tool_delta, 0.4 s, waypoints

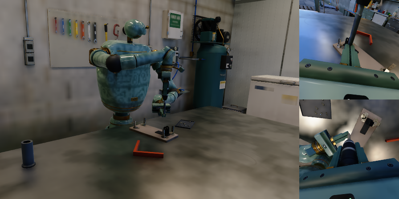R 96 220 1232, 0 100 0, -5 0 -100, 33. L 95 354 1243, 11 16 -98, -99 0 -11, 2. Base. Camera 447, 1 21 98, 100 -4 0

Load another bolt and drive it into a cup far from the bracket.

R500499500501500500467 L499500500500500500515 B500501500
